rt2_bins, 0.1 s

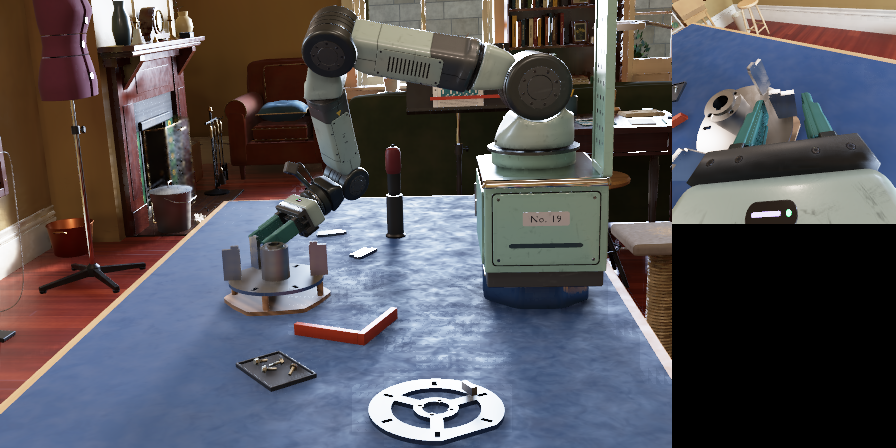R 519 -54 92, 70 57 -43, 63 -78 -1, 48. Camera 162 1527 528, 13 -96 -25, -99 -12 -5

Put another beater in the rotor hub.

0 121 125 141 128 128 139 124
